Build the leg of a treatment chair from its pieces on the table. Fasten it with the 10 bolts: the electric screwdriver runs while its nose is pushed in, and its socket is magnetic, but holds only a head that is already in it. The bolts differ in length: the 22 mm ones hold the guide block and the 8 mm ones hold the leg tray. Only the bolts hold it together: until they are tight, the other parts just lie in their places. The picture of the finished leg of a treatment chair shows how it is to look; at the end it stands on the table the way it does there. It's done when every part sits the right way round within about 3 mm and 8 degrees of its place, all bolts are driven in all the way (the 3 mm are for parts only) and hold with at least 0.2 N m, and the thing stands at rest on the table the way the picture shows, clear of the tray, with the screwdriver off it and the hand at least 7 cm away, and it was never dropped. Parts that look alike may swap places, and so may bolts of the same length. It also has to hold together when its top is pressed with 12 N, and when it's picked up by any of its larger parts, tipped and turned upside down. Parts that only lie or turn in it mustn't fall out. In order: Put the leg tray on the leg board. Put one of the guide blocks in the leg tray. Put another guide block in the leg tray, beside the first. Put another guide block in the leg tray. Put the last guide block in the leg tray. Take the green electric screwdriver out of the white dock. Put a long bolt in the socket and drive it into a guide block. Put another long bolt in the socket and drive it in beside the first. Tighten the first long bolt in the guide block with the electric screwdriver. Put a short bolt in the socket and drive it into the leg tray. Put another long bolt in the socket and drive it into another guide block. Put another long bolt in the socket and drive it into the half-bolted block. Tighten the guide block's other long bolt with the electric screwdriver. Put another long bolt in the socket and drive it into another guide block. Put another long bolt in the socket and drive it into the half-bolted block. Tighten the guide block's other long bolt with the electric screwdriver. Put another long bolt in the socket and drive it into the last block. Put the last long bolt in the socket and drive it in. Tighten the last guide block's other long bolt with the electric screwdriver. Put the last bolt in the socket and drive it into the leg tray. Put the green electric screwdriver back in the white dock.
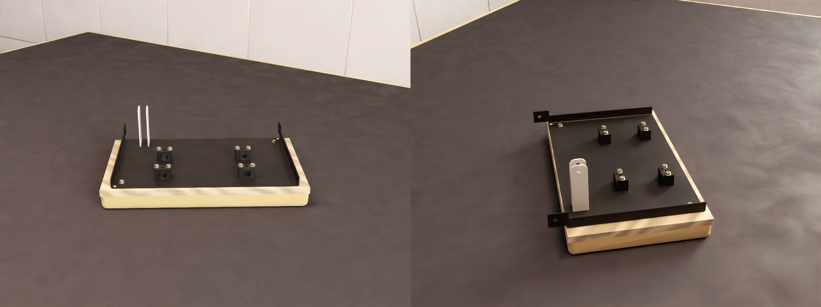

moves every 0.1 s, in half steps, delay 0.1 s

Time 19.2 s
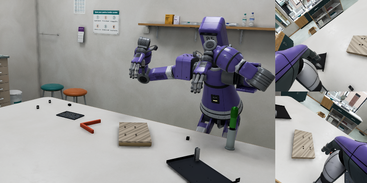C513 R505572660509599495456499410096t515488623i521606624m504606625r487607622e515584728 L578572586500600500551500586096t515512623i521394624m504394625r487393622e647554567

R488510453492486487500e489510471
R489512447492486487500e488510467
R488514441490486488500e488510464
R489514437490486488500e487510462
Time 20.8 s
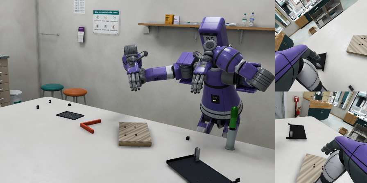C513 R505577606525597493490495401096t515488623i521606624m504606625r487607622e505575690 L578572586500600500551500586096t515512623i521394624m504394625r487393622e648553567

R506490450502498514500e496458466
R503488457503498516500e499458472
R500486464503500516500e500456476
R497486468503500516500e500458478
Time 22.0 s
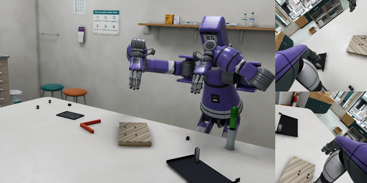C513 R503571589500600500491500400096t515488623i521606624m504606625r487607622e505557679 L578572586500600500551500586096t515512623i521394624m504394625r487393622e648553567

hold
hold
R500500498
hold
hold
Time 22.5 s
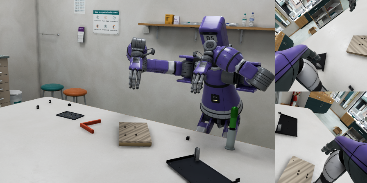C513 R503571589500600500490500400096t515488623i521606624m504606625r487607622e505557679 L578572586500600500551500586096t515512623i521394624m504394625r487393622e648553567

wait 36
Rm500497500
Ri498500500m500480498r500487501
Ri496500500m500453483r500460494
Ri495500500m502445459r502440468
Rm503463455r503451451
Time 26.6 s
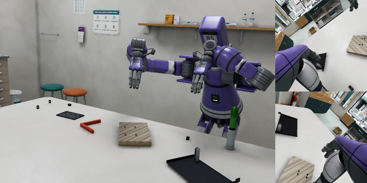C513 R503571589500600500490500400084t515488623i518605624m504568615r487575619e505557679 L578572586500600500551500586096t515512623i521394624m504394625r487393622e648553567

Ri498500500m502487469r503478455
Rr501496476
hold
hold
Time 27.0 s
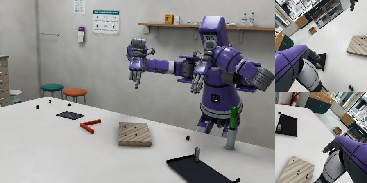C513 R503571589500600500490500400072t515488623i515605624m506544575r490540568e505557679 L578572586500600500551500586096t515512623i521394624m504394625r487393622e648553567

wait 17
R502500500t500503501i500497501 L502498498
R509502492500496502500t500508502i500492502 L505494493500504500500
R519508481501492504500t500511501i500489501 L511490480500508500500e532488497
R536516461501488506500t500512501i500487499 L523488456500514500500e566478493
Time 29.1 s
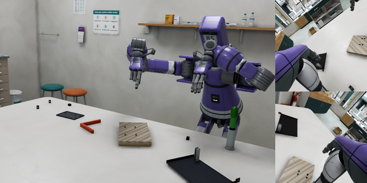C513 R504571588499600500492500400063t515493625i515599625m506544575r490540567e505556678 L579571585500600500553500585096t515512623i521394624m504394625r487393622e650552567

R551520443499482508500t500509498i500489493 L533492431500522500500e596482494
R567534428500478510500t500509493i500488486e517512434 L546506413500528500500
R571528419498478513500t500511485i501489484 L549514404500528502500e601530497
R572542421500480512500t500510485i501490490e526518425 L551534404502526500500
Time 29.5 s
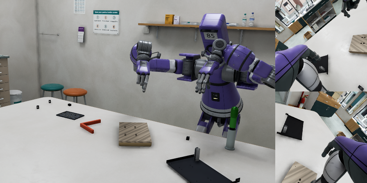C513 R514576576493600500505500400039t516508620i516581614m506544575r490540567e509558666 L586571571501600500566500575096t515512623i521394624m504394625r487393622e669554566

R572534421498480511500t501509489i501490496 L549534404500526502500e580548507
R570538423497480509500t501511495i501490499 L548548411498526502500
R568550423497480509500t501509498i501495500 L543566420498524500500
R564552426495482509500t501508499i501496500 L532572438500518500500
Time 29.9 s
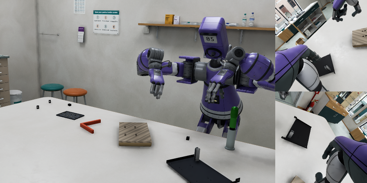C513 R528584560486599498519501402019t517521607i517568608m506544575r490540567e516560651 L595579552500600500578500562096t515512623i521394624m504394625r487393622e684564567

R563556430496482511500t500498499i500498499r500500499e541516442 L523572457500512500500
R561560431497482509500t500502498i501492497m500500497r500500497 L514556475
R559564431497482509500t500510496i502487494r500500497 L507536491
R554572436495482509500t501514496i502486494m500500497r500500497 L502518498
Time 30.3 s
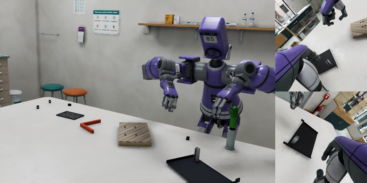C513 R541595545480598494532501405012t517526605i518562606m506544573r490540565e525564639 L599592544500600500583500556096t515512623i521394624m504394625r487393622e690569569

R550574439495484507500i501494498m500500497r500500497
R545582444495486507500t500495503i498511505m500500502r500500503
R542588448497486507500m500499503
R535596457497488505500i498510504
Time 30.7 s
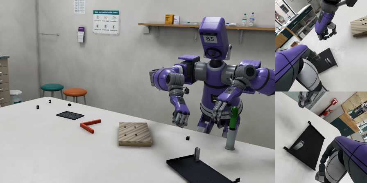C513 R551611532476596489542501409003t518533604i518560605m506544572r490540564e536572629 L599593543500600500583500556096t515512623i521394624m504394625r487393622e690570569

R527596467496492503500m500500502e545540478
R515588479496496503500t500499501
R506572487 L500500500500502500500
R503550493
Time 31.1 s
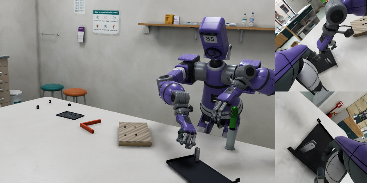C513 R556629526474596487547501412011t517529606i517566608m506543574r490540566e544579625 L599593543500600500583500556096t515512623i521394624m504394625r487393622e690570569

R499528496 L500500500
R500512498
hold
hold
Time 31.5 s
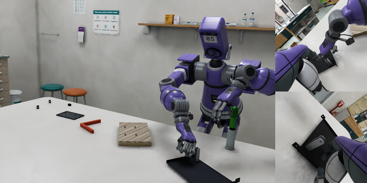C513 R556635525474596487547500412011t517529607i517566608m506543574r490540566e546581625 L599593543500600500583500555096t515512623i521394624m504394625r487393622e690570569

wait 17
R500502500
R498508500
R496514499
R493522497
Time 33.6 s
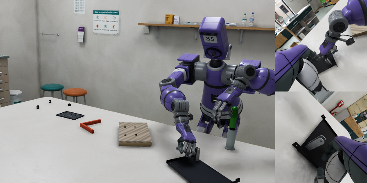C513 R555636525474596486547500412011t517529607i517566608m506543574r490540566e546582625 L599593544500600500583500555096t515512623i521394624m504394625r487393622e690570569

R493524495
R495522497
R497514496
hold
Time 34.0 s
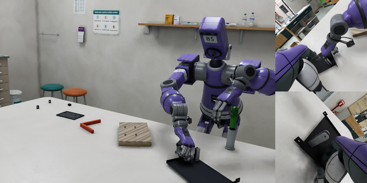C513 R554640524474596486547500412011t517529607i517566607m506543574r490540566e549584624 L599593543500600500583500555096t515512623i521394624m504394625r487393622e690570569

R498506500t500502500i500499501
R498506500t500505500i500496501
R498508500
Ri500496501
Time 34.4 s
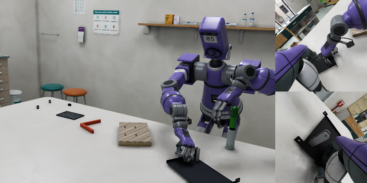C513 R554640524474596486547500412007t517532607i518563607m506543574r490540566e549584624 L599593544500600500583500555096t515512623i521394624m504394625r487393622e690570569

Rt500502500i500496501
Ri500496501
Rt500502500i500496501
Rt500502500i500496501
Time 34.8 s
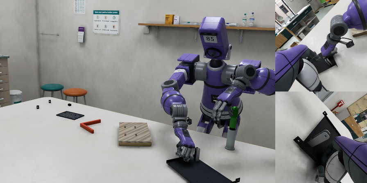C513 R554640524475596486547499412002t517534607i518559607m507543574r490540566e549584624 L599593544500600500583500555096t515512623i521394624m504394625r487393622e690570569

Rt500503500i500496501
Rt500498500i500496501
Ri500496501
Ri500496500
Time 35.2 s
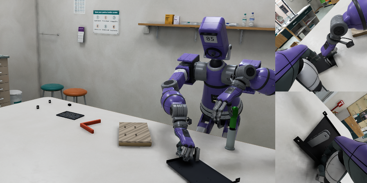C513 R554640524475596486547499412000t517534607i519555607m507543574r490540566e549584624 L599593544500600500583500555096t515512623i521394624m504394625r487393622e690570569

Rt500503498i500499499
Rt501511495i501493496m500500498r500501498
Rt502516491i502488492m500500497r500500497
R498504502t503516491i503487492m500500497r500500497
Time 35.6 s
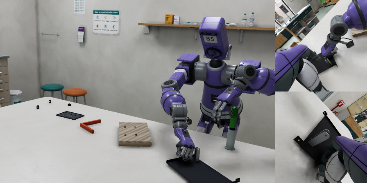C513 R554640524474596486547500412000t517538605i520551605m507543572r490540564e549584624 L599593544500600500583500555096t515512623i521394624m504394625r487393622e690570569

Rt502515491m500500497r500500497
Rt502516491i502487493m500500497r500500497
Rm500500497r500500497
Ri503487492m500500497r500500497
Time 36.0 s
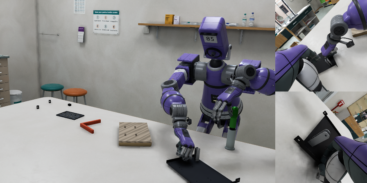C513 R554640524474596486547500412000t518538606i520551606m507543569r490540561e549584624 L599593544500600500583500555096t515512623i521394624m504394625r487393622e690570569

Rm500500497r500501497
R499504504i503487491m500500497r500501497
R498504511500502502500t503516489m500500497
R497504521500506502500r500501499
